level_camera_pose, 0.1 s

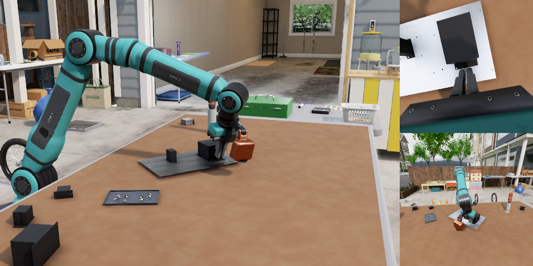R 68 435 1416, -17 93 32, 87 0 49, 6. Camera 475, 0 25 97, 100 0 0
R517609604483593532587500549006

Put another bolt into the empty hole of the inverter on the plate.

R517610605483593532587500549000
